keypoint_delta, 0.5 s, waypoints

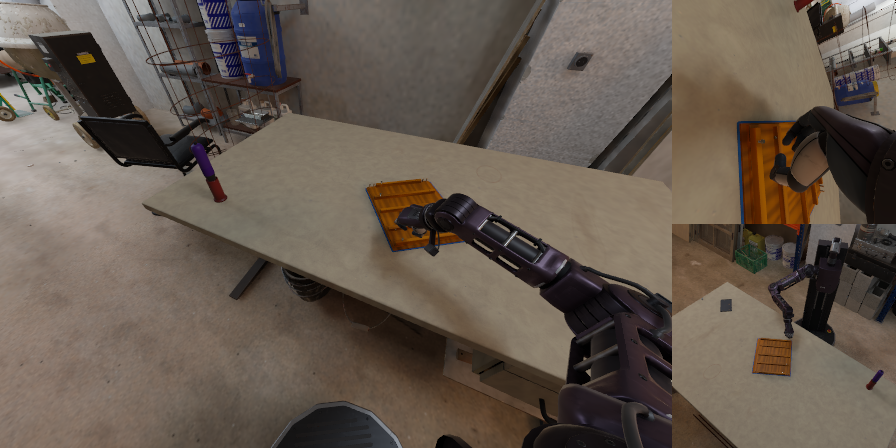R 210 482 442, 29 91 29, -75 3 66, 6, tips 14 26 90, 15 53 92, 5 37 62, -9 34 55, -18 33 50. Base. Head -5 45. Camera 546, 0 71 70, 100 0 0

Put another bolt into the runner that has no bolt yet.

R500500500495500502502499496t500500500i500500500m500500499r500500500l500500500 B508464467
